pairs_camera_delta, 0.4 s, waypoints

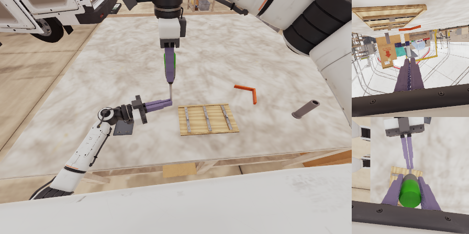R -22 -155 421, -2 57 82, -9 -82 56, 37. L -31 -67 542, 93 -26 27, -36 -77 53, 3. Base. Camera 556, 0 -57 -82

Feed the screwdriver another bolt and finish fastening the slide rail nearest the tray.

R: position x=+0 y=-1 z=-2 rotation rx=-0.1 ry=+0.0 rz=+0.0 grip=-10 | L: position x=+0 y=+2 z=+1 grip=+15 | base forward=+0 left=+0 turn_left=+0.0
